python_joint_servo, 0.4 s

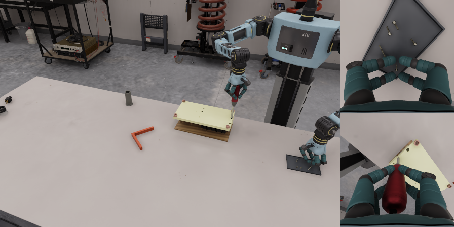R joints 75 30 -71 86 79 -101 78, 512 -119 238, -5 2 -100, 91 -42 -5, 6, tips 19 -12 128, 19 10 127, -19 10 128, -19 -11 128. L joints 49 52 -75 84 67 -68 91, 478 302 14, 2 -1 -100, -52 -85 0, 4, tips 19 10 109, 19 -10 109, -19 -10 109, -19 10 109. Torso joints 740. Base. Camera 1567 343 929, -62 -52 -59, -65 76 0
right.servo_j([1.314, 0.517, -1.244, 1.501, 1.378, -1.757, 1.366])
right.gripper.move(0.006)
right.move_thumb(0.019, -0.012, 0.128)
right.move_index(0.019, 0.010, 0.127)
right.move_middle(-0.019, 0.010, 0.128)
right.move_ring(-0.019, -0.011, 0.128)
left.servo_j([0.862, 0.911, -1.313, 1.471, 1.166, -1.191, 1.594])
left.gripper.move(0.004)
left.move_thumb(0.019, 0.010, 0.109)
left.move_index(0.019, -0.010, 0.109)
left.move_middle(-0.019, -0.010, 0.109)
left.move_ring(-0.019, 0.010, 0.109)
torso.move(0.740)
base.move(0.000, 0.000, 0.000)

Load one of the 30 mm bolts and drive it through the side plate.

right.servo_j([1.300, 0.522, -1.248, 1.509, 1.368, -1.740, 1.368])
right.gripper.move(0.000)
right.move_thumb(0.018, -0.003, 0.124)
right.move_index(0.022, -0.006, 0.118)
right.move_middle(-0.016, -0.003, 0.122)
right.move_ring(-0.016, 0.005, 0.120)
left.move_ring(-0.019, 0.011, 0.109)
